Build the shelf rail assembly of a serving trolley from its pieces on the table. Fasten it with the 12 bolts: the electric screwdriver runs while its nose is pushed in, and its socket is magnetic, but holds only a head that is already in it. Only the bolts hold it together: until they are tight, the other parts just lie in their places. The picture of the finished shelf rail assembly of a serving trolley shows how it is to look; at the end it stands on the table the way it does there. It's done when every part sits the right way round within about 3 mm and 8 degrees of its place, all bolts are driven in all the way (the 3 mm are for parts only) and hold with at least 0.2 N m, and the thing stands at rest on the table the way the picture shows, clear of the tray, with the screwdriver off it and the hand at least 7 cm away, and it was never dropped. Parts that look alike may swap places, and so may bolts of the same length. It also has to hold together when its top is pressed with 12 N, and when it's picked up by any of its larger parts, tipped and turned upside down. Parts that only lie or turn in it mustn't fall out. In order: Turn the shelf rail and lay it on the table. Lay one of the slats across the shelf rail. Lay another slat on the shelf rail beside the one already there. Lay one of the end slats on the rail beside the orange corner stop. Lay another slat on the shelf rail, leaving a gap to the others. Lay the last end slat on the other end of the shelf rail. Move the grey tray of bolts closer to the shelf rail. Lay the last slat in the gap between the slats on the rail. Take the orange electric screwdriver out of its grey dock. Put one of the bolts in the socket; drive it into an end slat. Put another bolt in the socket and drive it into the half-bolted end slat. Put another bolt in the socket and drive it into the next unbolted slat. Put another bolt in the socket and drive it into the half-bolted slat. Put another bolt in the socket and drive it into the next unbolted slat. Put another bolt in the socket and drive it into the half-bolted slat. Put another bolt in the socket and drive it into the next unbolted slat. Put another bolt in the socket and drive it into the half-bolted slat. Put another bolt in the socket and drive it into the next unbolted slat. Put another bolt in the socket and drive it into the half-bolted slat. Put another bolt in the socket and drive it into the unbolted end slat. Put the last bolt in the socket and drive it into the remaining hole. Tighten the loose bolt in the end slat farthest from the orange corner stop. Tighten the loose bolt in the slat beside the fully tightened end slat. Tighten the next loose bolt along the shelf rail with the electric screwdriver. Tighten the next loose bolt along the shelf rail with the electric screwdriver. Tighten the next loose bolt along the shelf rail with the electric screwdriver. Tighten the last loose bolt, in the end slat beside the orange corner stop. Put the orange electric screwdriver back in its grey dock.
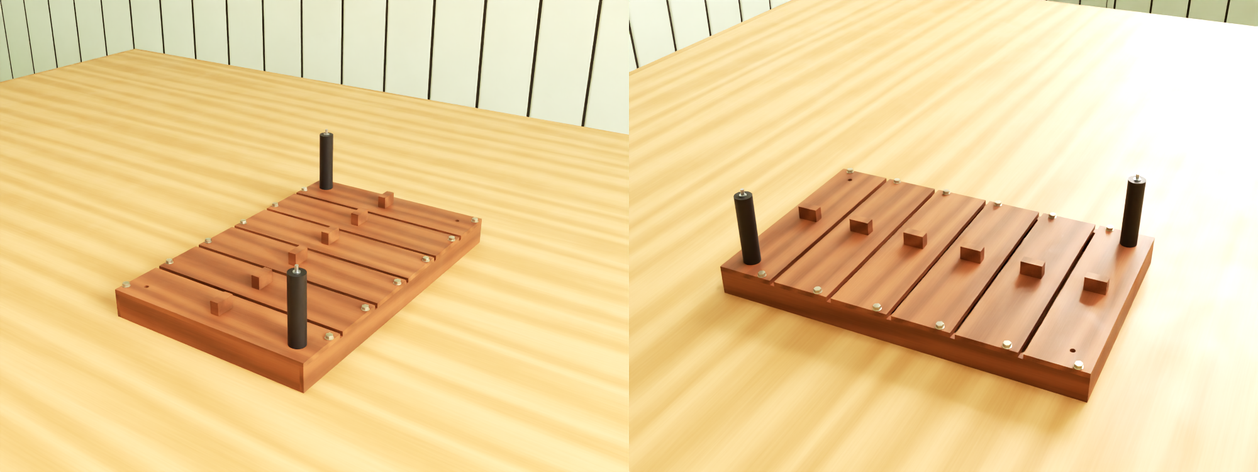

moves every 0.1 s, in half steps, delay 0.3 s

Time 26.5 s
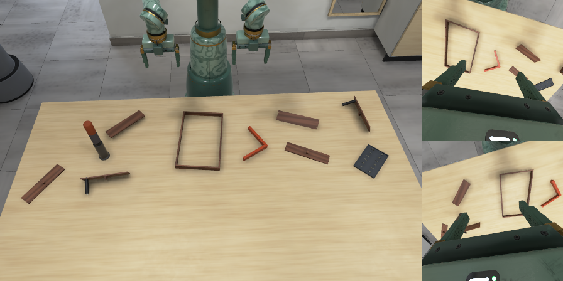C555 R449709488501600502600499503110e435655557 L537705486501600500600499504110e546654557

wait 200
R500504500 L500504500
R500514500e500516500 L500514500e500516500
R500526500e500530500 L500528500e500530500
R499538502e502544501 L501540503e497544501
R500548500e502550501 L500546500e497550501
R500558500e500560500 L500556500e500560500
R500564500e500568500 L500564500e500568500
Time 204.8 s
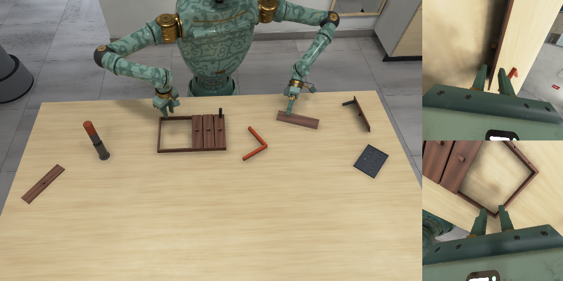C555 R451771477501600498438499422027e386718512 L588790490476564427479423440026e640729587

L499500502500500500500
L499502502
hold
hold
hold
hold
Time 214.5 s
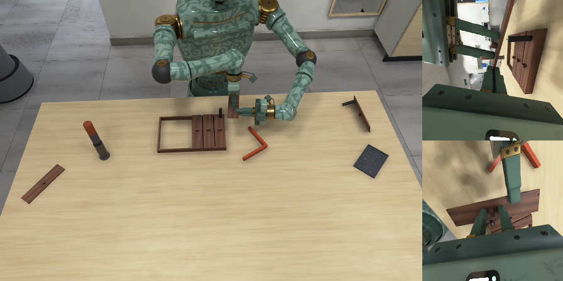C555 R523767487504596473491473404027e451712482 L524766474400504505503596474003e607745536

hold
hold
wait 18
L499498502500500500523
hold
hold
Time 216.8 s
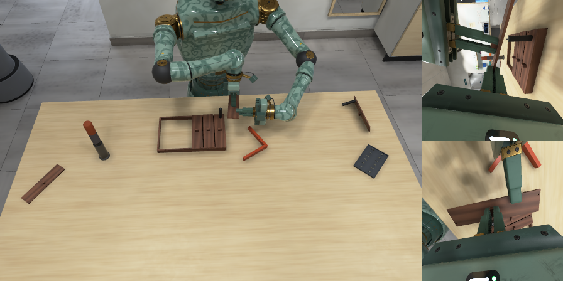C555 R524767487503596473491473404007e451712482 L524766474400504505503596474003e607745536

hold
hold
L506500500
R497500501 L513500501
R496500500 L523500501
R491500501 L535500503
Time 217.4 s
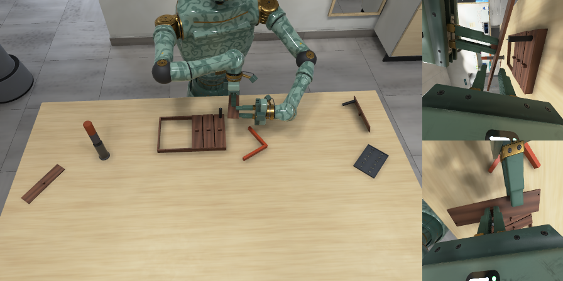C555 R524767487504596473491473404007e451712482 L524766474400504505503596474026e607745536

R474500496502498501500 L551500507497500492500
R454500491506498500500 L562502516493502484500
R429498483508498501500 L572504531489502472500
R410498477510498502500 L579508546486504460500
R400498476512496503500 L585510557483506450500
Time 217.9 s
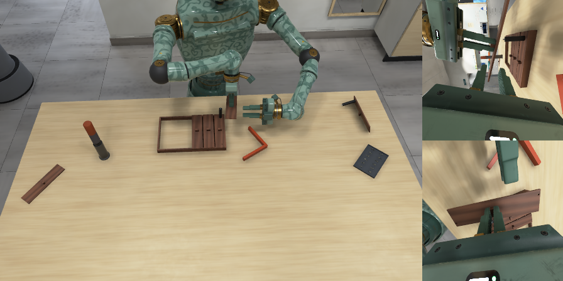C555 R520768486504596473492474404007e448712482 L534767475400508505506596472026e611743538

R395500478514496503500 L587512562481508445500
R394500475512496503500 L588512567479510444500
R394500473512496503500 L589508569480512443500
R394506475512496503500 L591506568482514441500
R396516476512496503500 L594504567484516442500
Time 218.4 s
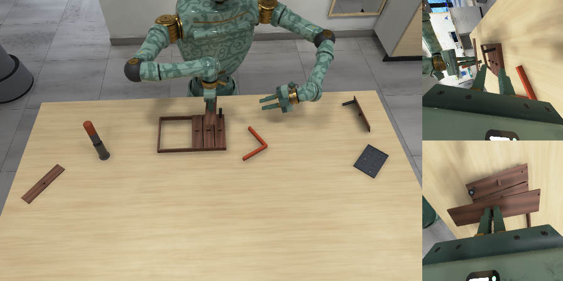C555 R495768481504599484495484401007e423713486 L556769487412547505541581458026e627728551

R404532477510496502500 L594504567486516443500
R414546479510498502500 L593504569489518442500
R427554482507498503500 L601504572490520438500e514456563
R441554485506498502500 L607502572491520436500
R459540490504498501500 L598500567492518443500
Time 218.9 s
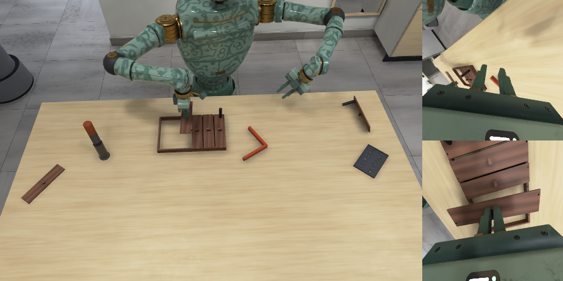C555 R468773474503600494499494400007e399715499 L581770504447585502567544440026e637713569

R472528493 L585502557496516451500
R487514495502500501500 L561500541499514463500
L538500528501510475500
L520498514501504486500
hold
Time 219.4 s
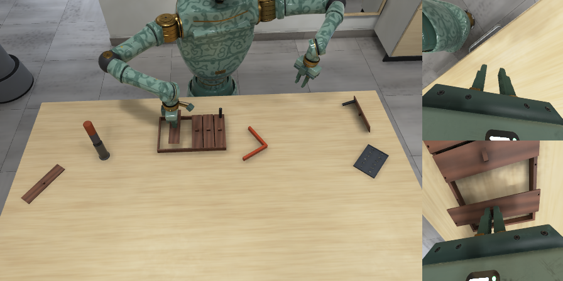C555 R456784471502600499501499400007e392719505 L606770521492600499569505428026e640707586

hold
hold
hold
R499498502
hold
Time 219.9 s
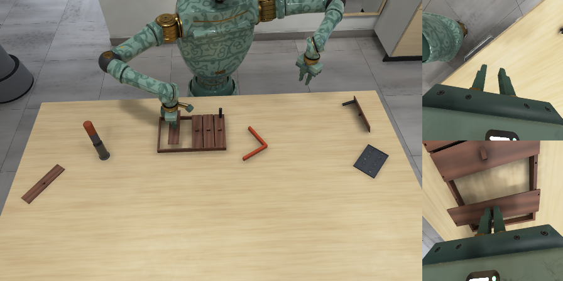C555 R456784471502600499501499400007e392719505 L610769523501600500567499426026e640706589

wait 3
R500500500
R501504498
R500508494500498500500
R499514491
R498518493500498500500
R496520494500498500500
R495518496
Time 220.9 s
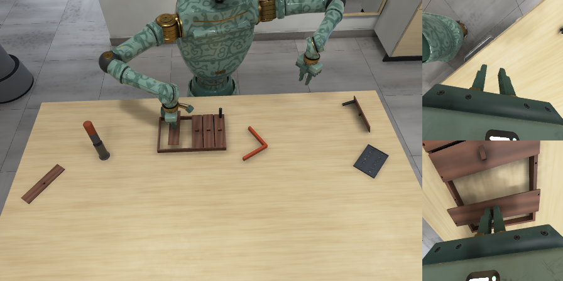C555 R456785470502600499501499400007e392720505 L610769523501600500567499426026e640706589

R498516499498498499500
R499514502
R500508500
R500504500
R500504500
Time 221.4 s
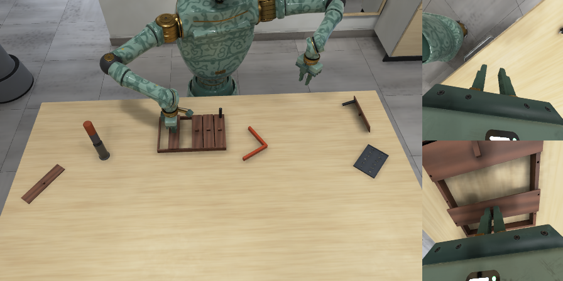C555 R455790469502600499503499400007e393721504 L610769523501600500567499426026e640706589

R500504500
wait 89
R500504500500500500515 L500500500
L507502498500508500500
L517502494499520497500
R499500502 L535502488500538494500e499490497
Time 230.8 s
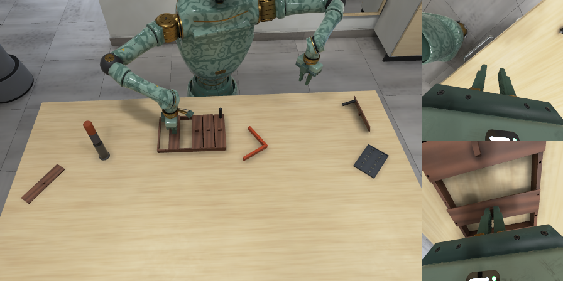C555 R455791469502600499503499400007e393722504 L610769523501600500567499426026e640706589

R499494502 L552502484504556491500
R499482502 L564502480504568489500
R501470503 L570504476507574488500
R497454512 L575502474510580487500
R490442526 L579500473510584487500e500504485
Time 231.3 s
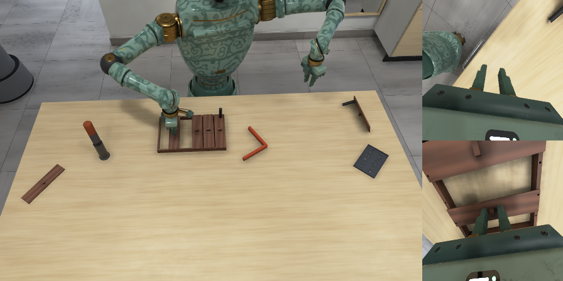C555 R455791469502600499503499400022e393721504 L616770520505600500545498411026e640705588

R483436536 L579502473511586487500
R482438540 L580506471514586486500
R485450533 L581504470516586487500e496504473
R487466521 L581502470520584487500
R494482510 L581502470522582487500
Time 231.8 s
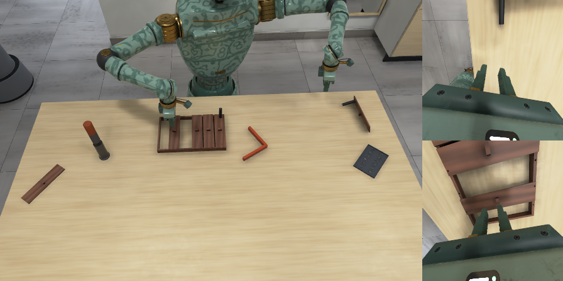C555 R454779473502600498503498400022e389718508 L634771513515599501473505404026e639704584

L576498470521578489500e493504469
L570498476521572489500
L565500478520566488500
L550498483516552491500
L532498489511534494500
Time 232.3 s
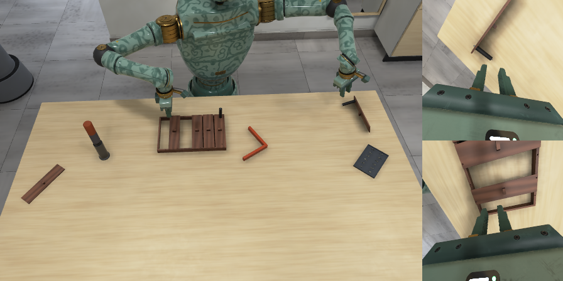C555 R451771478502600499503499400022e386716512 L654772506527596503417525451026e638704576

L515498495505518498500
hold
hold
hold
hold
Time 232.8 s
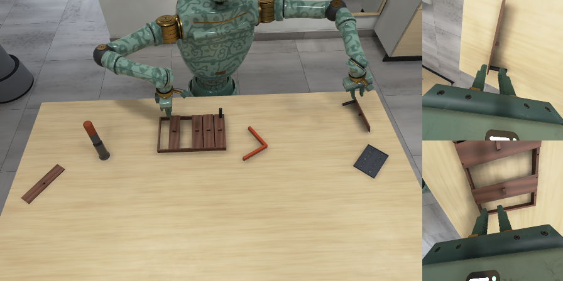C555 R451771478502600499503499400022e386716512 L665773503534594503406534491026e636705571

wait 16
L500500500
L502504501
L506510502
L510520506e505522504
L516528508
L520536510501498498500
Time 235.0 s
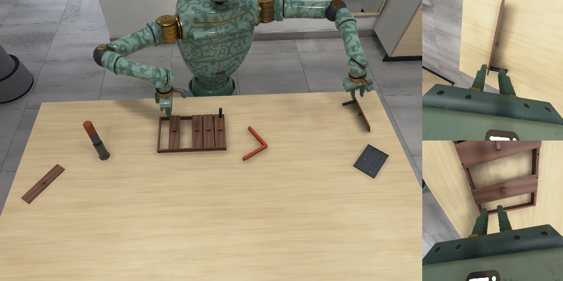C555 R451771478502600499503499400022e386716512 L665773503534594503406534491026e636705571

L520538508
L517534507
L512528507
L509524506
L507520505
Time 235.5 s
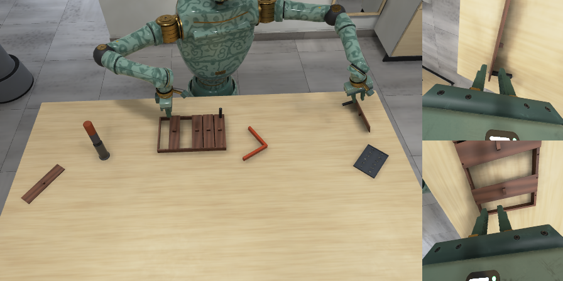C555 R451771478502600499503499400022e386716512 L670782505534594504407534491026e637710571

L505518504
L505516504
L504512501
L502508501
hold
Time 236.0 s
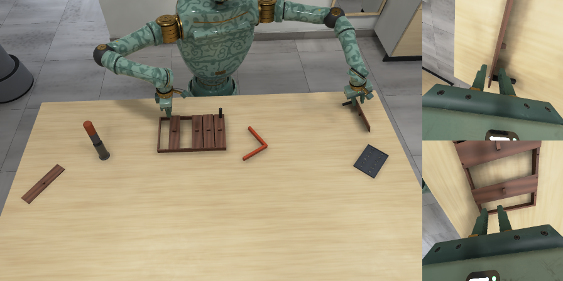C555 R451771478502600499503499400022e386716512 L672788506534594503407534491026e637713571

hold
L500498500500500500474
hold
hold
hold
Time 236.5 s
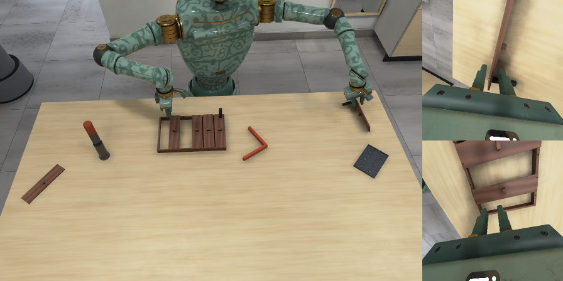C555 R451771478502600499503499400022e386716512 L672790506534594503407534491026e637715570

hold
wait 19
R502498501500502500500 L499498502
R510498502503510499500 L499494502
R523496502506522496504 L497488501
R543496506514538493500 L489478500497498503500
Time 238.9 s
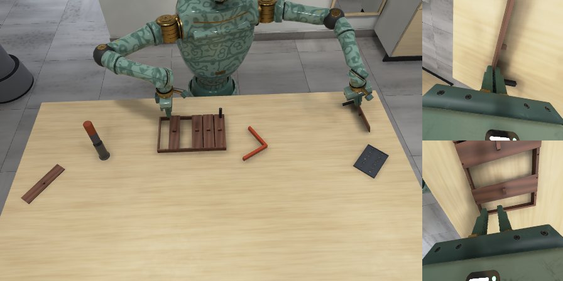C555 R451771478502600499503499400022e386716512 L672790506534594503407534491003e637715570

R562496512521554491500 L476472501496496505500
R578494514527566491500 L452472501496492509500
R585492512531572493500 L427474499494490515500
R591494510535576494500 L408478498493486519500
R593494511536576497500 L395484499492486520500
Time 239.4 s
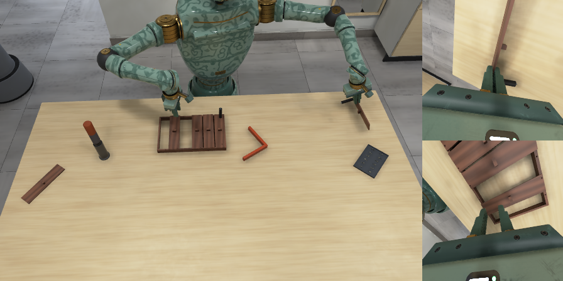C555 R463770479508599509470511405026e391717506 L669785506532595502406532488003e638713572

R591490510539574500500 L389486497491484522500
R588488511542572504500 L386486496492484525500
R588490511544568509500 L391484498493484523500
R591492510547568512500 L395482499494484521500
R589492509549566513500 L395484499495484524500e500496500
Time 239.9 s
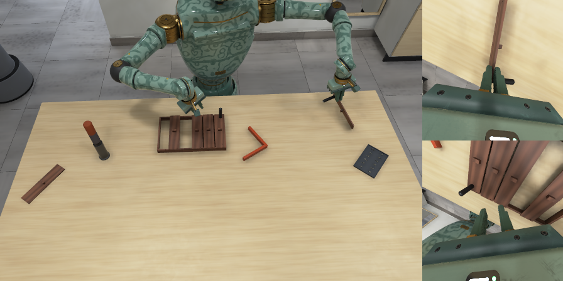C555 R487768481524592531420536453026e405723495 L643780505515599498404514475004e639711577

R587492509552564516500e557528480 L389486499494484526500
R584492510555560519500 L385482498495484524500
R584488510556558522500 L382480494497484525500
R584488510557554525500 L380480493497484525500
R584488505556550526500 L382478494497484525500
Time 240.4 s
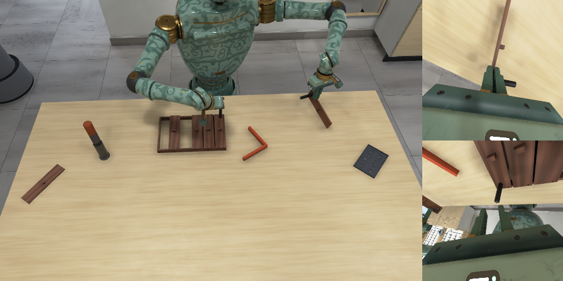C555 R510766482538577551407529524026e421731487 L615775504496600493408494461003e639710577

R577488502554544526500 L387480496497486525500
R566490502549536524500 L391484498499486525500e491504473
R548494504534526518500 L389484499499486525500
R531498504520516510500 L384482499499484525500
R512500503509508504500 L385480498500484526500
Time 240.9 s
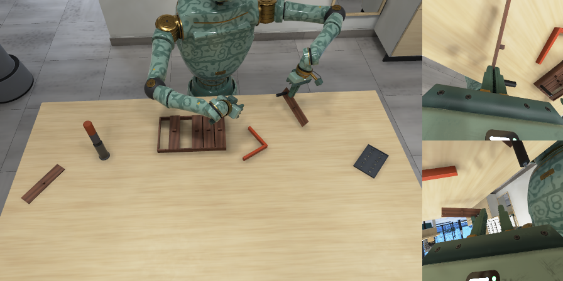C555 R530764484549557567427484567026e438738484 L585770502477597489418475449003e638712571

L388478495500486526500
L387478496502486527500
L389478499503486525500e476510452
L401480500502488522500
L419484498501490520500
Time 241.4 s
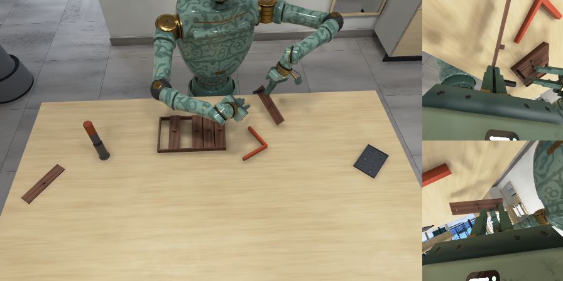C555 R536764484552551569436470570026e444740485 L556765501459590485433459438003e634714561

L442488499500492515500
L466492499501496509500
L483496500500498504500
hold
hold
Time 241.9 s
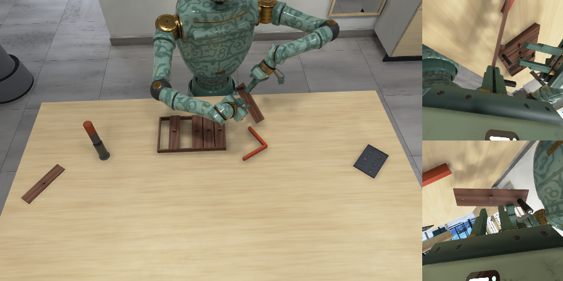C555 R536764484552551569436470571026e444740485 L536761501446582482446450432003e628717551

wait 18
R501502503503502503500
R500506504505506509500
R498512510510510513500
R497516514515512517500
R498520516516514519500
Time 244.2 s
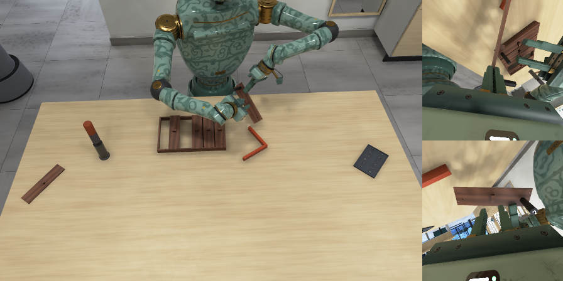C555 R536764484552551569437468571026e444740485 L534760501445582482447450431003e627718550

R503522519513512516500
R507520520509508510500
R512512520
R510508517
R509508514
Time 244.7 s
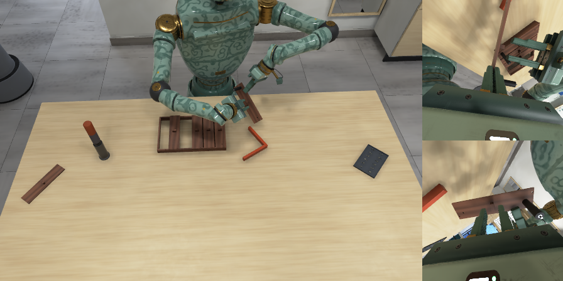C555 R536769488552550569450452572026e443743486 L534760501445582482447450431003e627718550

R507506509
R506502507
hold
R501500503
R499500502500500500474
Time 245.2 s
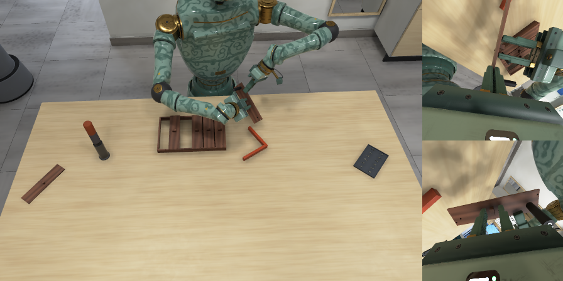C555 R538772492552549569451450572026e444746487 L534760501445582482447450431003e627718550

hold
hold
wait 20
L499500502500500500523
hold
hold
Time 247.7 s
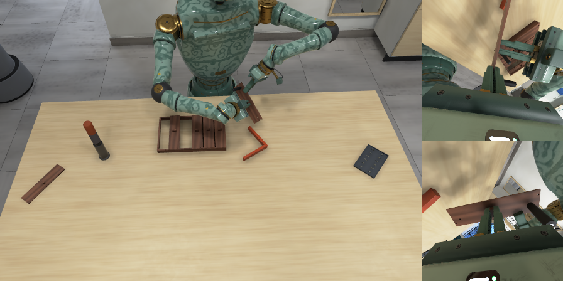C555 R539772492552549569451450572007e444746487 L534760501445582482447450431003e627718550

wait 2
L501494503
L506490502
R497498501498500499500 L511480504
R493496502494498498500 L519474507
R475488497486490492500 L528472511501500498500
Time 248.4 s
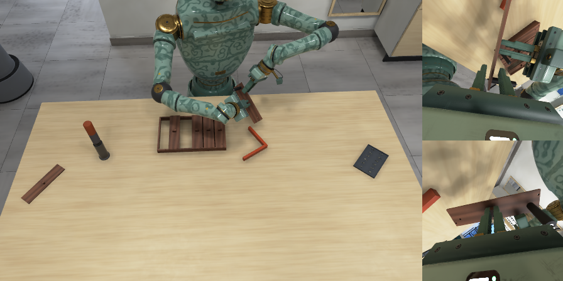C555 R539772492552549570451450572007e444746487 L535760501445582482447450431026e627717550

R459480490474482485500 L538476513501500496500
R439474485461472480500 L555488519502500490500
R427470482454464475500 L571504526505500483500
R420466479446456472500 L589514531507500477500
R417464480445450472500 L599520533510500474500e522480554
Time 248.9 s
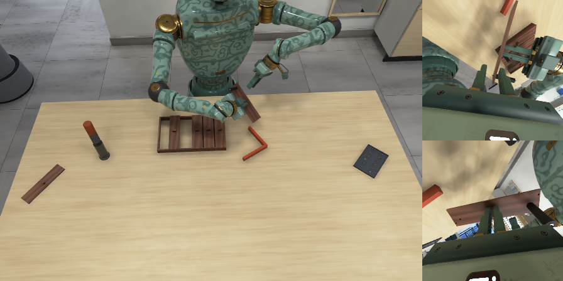C555 R534770491551554567444462573007e440743486 L541754503446582483447451431026e630715555

R412470478444446474500 L605524535511502472500
R407480478445444476500 L603526534509502471500
R406492476449440478500 L603528534509500471500
R408500477450438480500 L602528536509500471500
R409502475451436483500 L603526534509500471500
